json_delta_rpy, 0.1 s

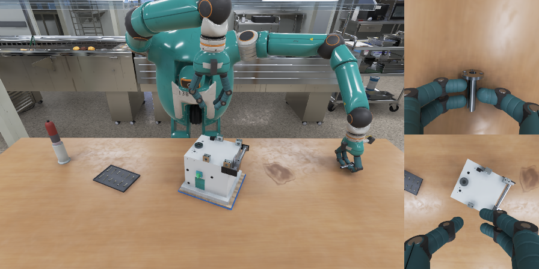R 521 59 348, -10 -2 -99, -10 100 -1, 23, tips 0 -20 146, 12 19 147, -12 20 147. L 391 630 7, -3 17 -98, 99 12 -1, 12, tips 0 15 129, 12 -14 130, -12 -14 130. Base. Camera 1094 40 607, -84 0 -54, 0 100 0

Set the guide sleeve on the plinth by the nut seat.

{"left": {"grip": 0.04, "thumb": {"thumb_x": 0.0, "thumb_y": -1.6, "thumb_z": 0.1}, "index": {"index_x": 0.0, "index_y": 1.1, "index_z": 0.0}, "middle": {"middle_x": 0.0, "middle_y": 1.1, "middle_z": 0.0}}}
